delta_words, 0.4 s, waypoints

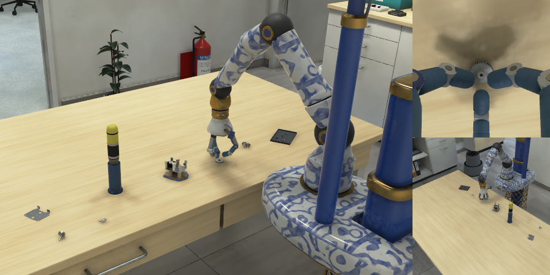R 73 863 1649, 3 100 -5, -99 3 11, 16, tips 0 -16 133, 14 8 133, -14 8 133. Base. Camera 884, 1 43 90, 100 -3 0

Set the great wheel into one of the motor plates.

R down 15 tipaway 0 open 1t500500500i500500500m500500500
